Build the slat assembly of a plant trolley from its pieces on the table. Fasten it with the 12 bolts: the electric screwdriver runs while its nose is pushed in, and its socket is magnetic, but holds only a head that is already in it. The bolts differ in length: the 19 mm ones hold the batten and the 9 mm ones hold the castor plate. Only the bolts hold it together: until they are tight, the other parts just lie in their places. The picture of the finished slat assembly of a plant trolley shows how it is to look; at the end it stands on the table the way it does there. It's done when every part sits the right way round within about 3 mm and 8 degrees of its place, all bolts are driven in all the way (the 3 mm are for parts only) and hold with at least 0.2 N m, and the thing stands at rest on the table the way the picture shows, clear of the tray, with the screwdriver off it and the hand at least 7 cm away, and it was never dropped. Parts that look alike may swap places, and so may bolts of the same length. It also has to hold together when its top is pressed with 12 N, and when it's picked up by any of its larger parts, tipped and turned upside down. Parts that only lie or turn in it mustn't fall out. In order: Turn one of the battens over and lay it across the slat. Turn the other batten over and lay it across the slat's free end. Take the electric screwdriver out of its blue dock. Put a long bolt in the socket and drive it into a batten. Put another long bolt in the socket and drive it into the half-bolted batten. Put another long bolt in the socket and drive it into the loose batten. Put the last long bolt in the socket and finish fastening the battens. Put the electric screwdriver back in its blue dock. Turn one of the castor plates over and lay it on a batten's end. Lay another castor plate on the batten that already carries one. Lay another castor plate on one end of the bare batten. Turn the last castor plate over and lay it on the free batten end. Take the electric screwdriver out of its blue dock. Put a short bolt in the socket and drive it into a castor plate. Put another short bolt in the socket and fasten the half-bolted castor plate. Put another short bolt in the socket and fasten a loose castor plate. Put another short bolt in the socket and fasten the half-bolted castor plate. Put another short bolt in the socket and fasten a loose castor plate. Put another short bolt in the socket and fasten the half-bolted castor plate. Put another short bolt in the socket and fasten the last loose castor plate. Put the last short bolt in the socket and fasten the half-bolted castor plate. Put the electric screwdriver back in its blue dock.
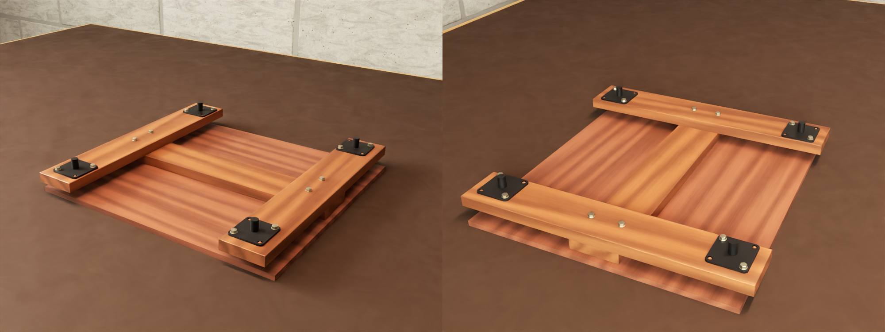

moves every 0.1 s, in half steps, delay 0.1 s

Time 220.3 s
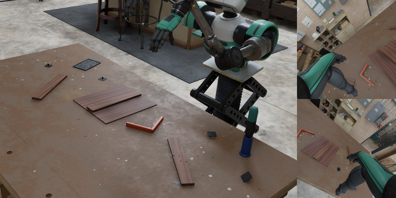C528 R495644762500600500424500435096t515488623i521606624m504606625r487607622l472604602e541629851 L522644646499600500576501566096t515512623i521394624m504394625r487393622l472396602e596659657

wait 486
R497500501498500499500
R489502503495500497500
R476506504490502497500e481532500
R466512503487502495500e468550499
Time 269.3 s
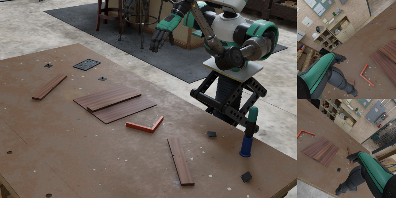C528 R493644763501600498424499435096t515488623i521606624m504606625r487607622l472604602e541630851 L522644646499600500576501566096t515512623i521394624m504394625r487393622l472396602e596659657

R458520496484502492500e458560491
R453526486485500491500e450566482
R452534467486496489500e440570468
R455536447489492491500
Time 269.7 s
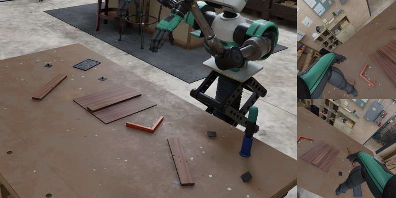C528 R484648760507599486424497435096t515488623i521606624m504606625r487607622l472604602e533643850 L522644647499600500576501566096t515512623i521394624m504394625r487393622l472396602e596659657

R461538425492488493500e429558436
R472536406498484496500e430544423
R486526391502482501500e435522414
R497520384508482507500e439508407
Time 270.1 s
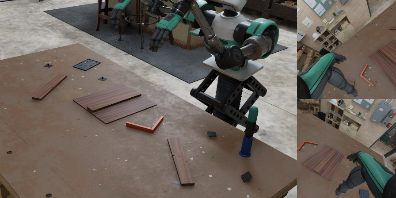C528 R477656743514598483430498428096t515488623i521606624m504606625r487607622l472604602e518655837 L522644647499600500576501565096t515512623i521394624m504394625r487393622l472396602e597658658

R503512385512484512500e449494406
R512502395512484514500e462480412
R518496413513486517500e474472424
R518496431511490516500e481474438
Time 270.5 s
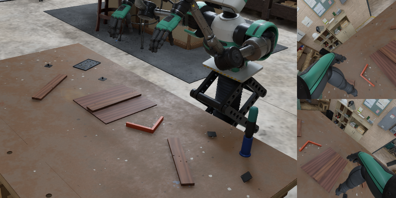C528 R478658721508599493440500420096t515488623i521606624m504606625r487607622l472604602e507654817 L522644646499600500576500566096t515512623i521394624m504394625r487393622l472396602e596659657

R512494449509494512500
R506496466507496509500e494484471
R504498486
hold
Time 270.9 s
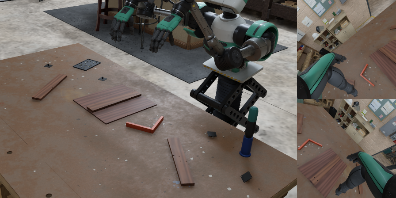C528 R480658711501600500444501417096t515488623i521606624m504606625r487607622l472604602e504650806 L522644646499600500576500566096t515512623i521394624m504394625r487393622l472396602e596660657

R501498503499500502500
L502498501
hold
hold
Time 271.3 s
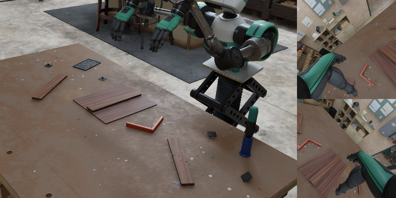C528 R480658711500600500444500417096t515488623i521606624m504606625r487607622l472604602e504649806 L522644647499600500576501565096t515512623i521394624m504394625r487393622l472396602e596659657

hold
R502498501
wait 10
B500499501
B499495508
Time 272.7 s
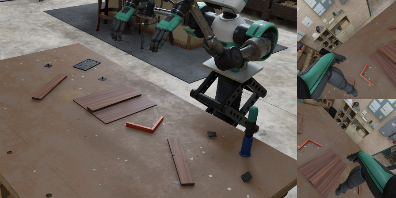C528 R480658711500600500444500417096t515488623i521606624m504606625r487607622l472604602e504649806 L522644646499600500576500566096t515512623i521394624m504394625r487393622l472396602e596660657

B496487520
B494476535
B492467548
B491460560
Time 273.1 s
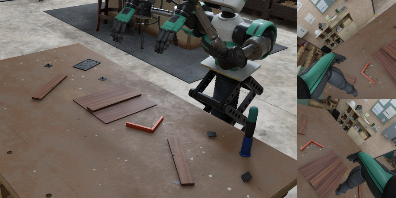C528 R481658707500600500448500414096t515488623i521606624m504606625r487607622l472604602e500649804 L527644645499600500572500570096t515512623i521394624m504394625r487393622l472396602e599660661

B490454568
B490450574
B490449576
B490450575
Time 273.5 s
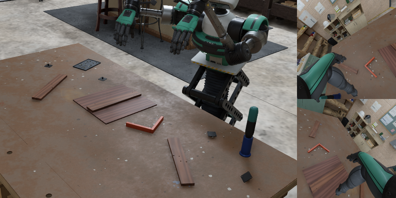C528 R485658696500600500468500405096t515488623i521606624m504606625r487607622l472604602e484649795 L543644645499600500555501584096t515512623i521394624m504394625r487393622l472396602e609660674

B490453570
B491458562
B492465552
B494473540
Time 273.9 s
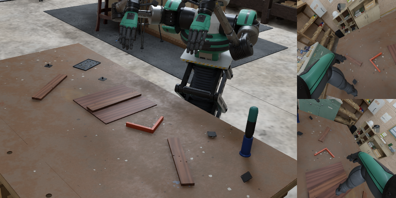C528 R490658687500600500487500401096t515488623i521606624m504606625r487607622l472604602e470649783 L556644648499600500538501593096t515512623i521394624m504394625r487393622l472396602e617660690

B496483525
hold
hold
hold
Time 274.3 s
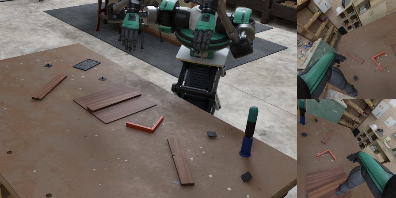C528 R492658684500600500494500400096t515488623i521606624m504606625r487607622l472604602e465649777 L560644650500600500532501595096t515512623i521394624m504394625r487393622l472396602e619660696

hold
hold
hold
hold
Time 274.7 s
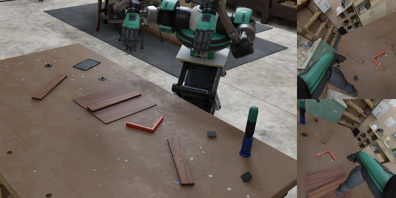C528 R492658684500600500493500400096t515488623i521606624m504606625r487607622l472604602e465649778 L561644649500600500532500595096t515512623i521394624m504394625r487393622l472396602e619660696

hold
hold
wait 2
R500498500 L500498500
R502496501 L502496501e509494493
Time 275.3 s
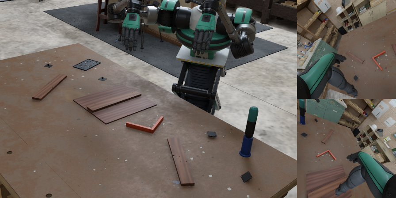C528 R492658684500600500493500400096t515488623i521606624m504606625r487607622l472604602e465649778 L561644649499600500532500595096t515512623i521394624m504394625r487393622l472396602e619660696

hold
Re498520487 L502498501e514494485
R500494500e500526481 Le515492483
Re497534477 L500502500
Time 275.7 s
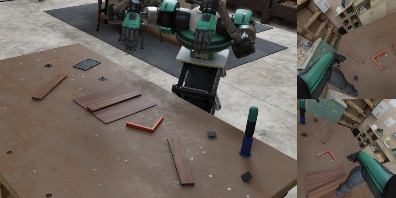C528 R492657684500600499493499400096t515488623i521606624m504606625r487607622l472604602e465651776 L561643649499600499532501595096t515512623i521394624m504394625r487393622l472396602e621658695

R501496498e500524481 L498496499e508494486
R500500500e500522484
R501496503 L503496502
L502498504
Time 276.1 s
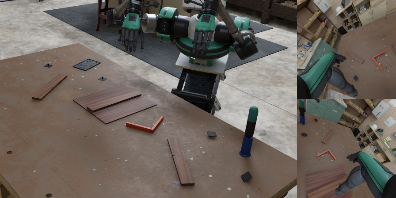C528 R492658684500600500493500400096t515488623i521606624m504606625r487607622l472604602e465657772 L560644649500600500532500595096t515512623i521394624m504394625r487393622l472396602e623658691

hold
hold
hold
hold
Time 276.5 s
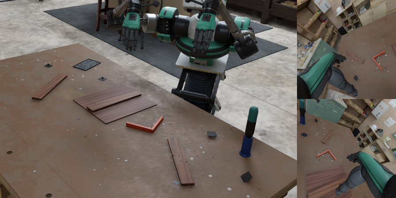C528 R492657684500600500493500400096t515488623i521606624m504606625r487607622l472604602e465657772 L561644650499600500532501595096t515512623i521394624m504394625r487393622l472396602e623658692

hold
hold
Ri501500500r500495501
Rm501500500r500472499l501485506
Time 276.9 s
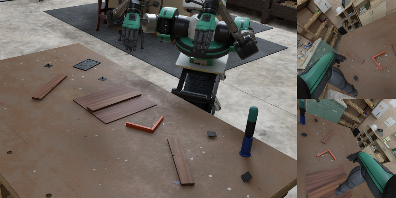C528 R492658684500600500493500400096t515488623i521606624m504606625r487607622l472604602e465657772 L561644649499600500532501595096t515512623i521394624m504394625r487393622l472396602e623658692

Ri502500500m502500500r501440477l505454502
Rr502442452l507437477
Rr505468448l506454454
Rr502494469l504483458
